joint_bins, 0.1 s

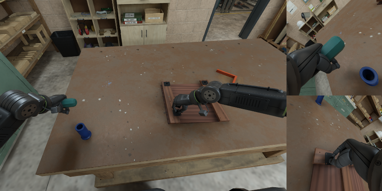R joints 75 67 -99 109 89 -34 -21, 469 -222 62, 0 0 -100, 54 84 0, 0, tips 13 31 103, 13 48 104, 6 37 56, -9 35 50, -18 34 45. L joints 18 57 -19 120 48 -72 31, 490 277 126, 0 -8 -100, -99 12 -1, 0, tips 13 -37 98, 18 -21 94, 5 -35 65, -8 -31 63, -19 -31 61. Torso joints 689. Base. Camera 131 -9 596, 65 -8 -76, -12 -99 0

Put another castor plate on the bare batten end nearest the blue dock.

127 127 127 128 125 130 130 1 128 128 128 128 128 128 128 128 128 128 128 128 128 128 128 128 128 128 128 128 128 128 0 128 128 128 128 128 128 128 128 128 128 128 128 128 128 128 128 128 128 128
